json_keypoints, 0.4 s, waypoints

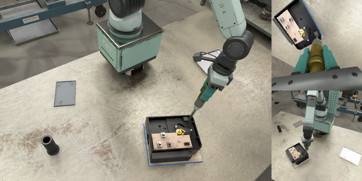R 470 18 238, 0 -14 -99, -65 76 -11, 33. Camera 662 -489 829, -46 40 -80, 57 82 8
{"arm": {"points": [470.0, 34.9, 356.6, 487.3, -1.9, 240.6, 452.9, 38.3, 234.9]}}

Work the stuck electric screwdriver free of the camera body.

{"arm": {"points": [476.4, 49.0, 355.5, 483.0, 19.4, 238.9, 470.0, 34.6, 236.1]}}
